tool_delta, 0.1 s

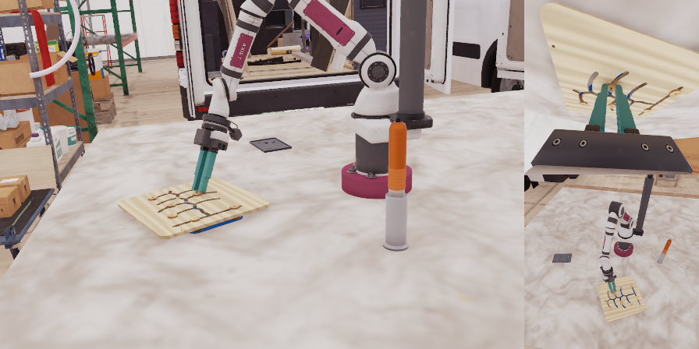R -176 401 1170, -30 89 -35, 72 -3 -69, 13. Camera 443, -2 31 95, 100 6 0

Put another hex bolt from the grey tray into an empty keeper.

R499500493
